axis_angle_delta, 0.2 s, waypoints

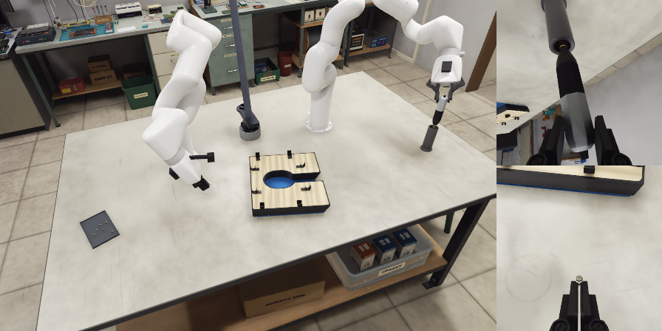R 365 -300 104, 8 44 -89, 98 -18 0, 2. L 380 681 243, 57 -40 -71, 72 66 21, 31. Camera 1276 -384 923, -74 21 -64, 32 95 -6

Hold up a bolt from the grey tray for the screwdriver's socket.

right position: 0.0 0.0 0.0; gripper: 0.0
left position: 0.0 -0.1 -1.0; rotation: -0.60 -0.48 0.64 0.1; gripper: 0.0
